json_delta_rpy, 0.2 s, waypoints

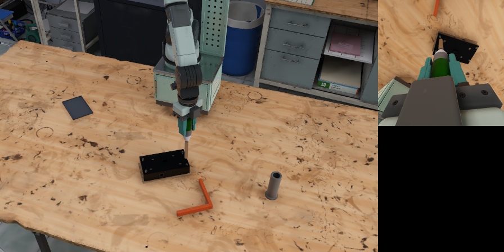R 396 121 230, 0 0 -100, 87 -50 0, 34. Camera 1398 423 1161, -72 -21 -66, -30 95 3

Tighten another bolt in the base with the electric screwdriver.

{"arm": {"position": {"x": 6.0, "y": -8.2, "z": 0.9}, "rotation": {"roll": 0.0, "pitch": -0.7, "yaw": -0.1}, "grip": 0.25}}
